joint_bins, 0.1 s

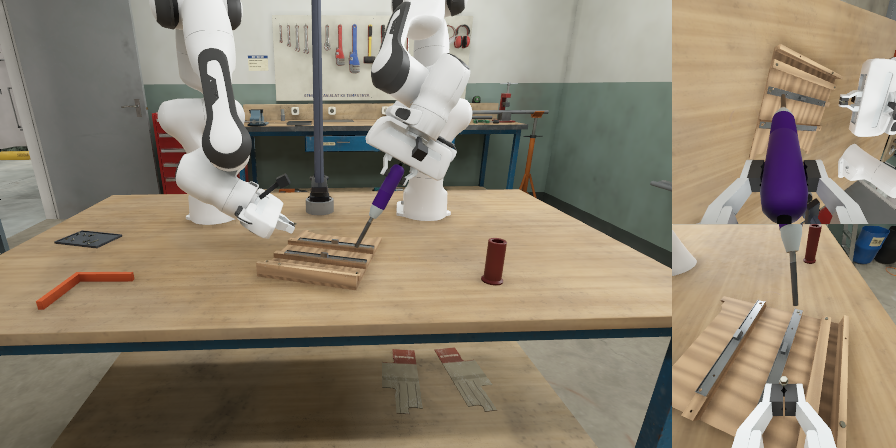R joints 20 17 3 143 101 53 23, 446 -72 864, 1 86 -51, 100 -1 0, 2. L joints 1 -15 20 155 56 36 -24, 449 178 988, 10 -47 -88, -3 -88 47, 33. Camera 1343 6 1186, -94 4 -33, 4 100 0

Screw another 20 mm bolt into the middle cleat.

128 128 128 128 128 128 128 0 130 128 133 122 121 131 142 0
